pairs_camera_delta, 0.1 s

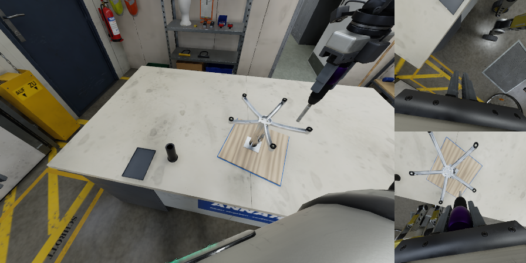R 336 -122 376, 1 64 76, 95 -24 19, 37. L -463 116 325, 0 65 76, 31 73 -62, 9. Base. Head -18 50. Camera 587, 0 -64 -77

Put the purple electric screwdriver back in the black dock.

R: position x=-50 y=+1 z=+0 rotation rx=-0.1 ry=-0.2 rz=+0.1 grip=-10 | L: position x=+0 y=+0 z=+0 grip=+1
